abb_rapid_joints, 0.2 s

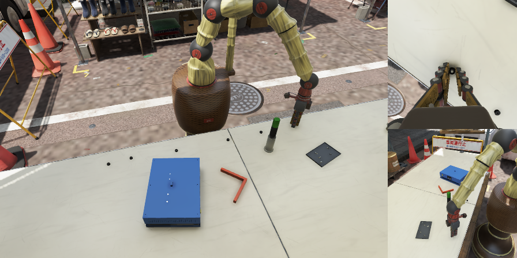R joints -52 20 47 78 0 34 5, 387 451 29, 0 0 -100, 73 -68 0, 14. Torso joints 196. Base. Camera 1221 -277 961, -70 13 -70, 22 98 -4
MoveAbsJ [-51.5,20.4,46.5,78.4,-0.1,34.4,4.7], vmax, fine, tool0;
g_MoveTo 14.0;
Set_torso [196.4];
Set_base [0.0,0.0,0.0];

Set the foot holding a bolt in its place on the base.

MoveAbsJ [-50.0,16.0,47.1,82.3,0.0,34.5,3.1], vmax, fine, tool0;
g_MoveTo 12.3;
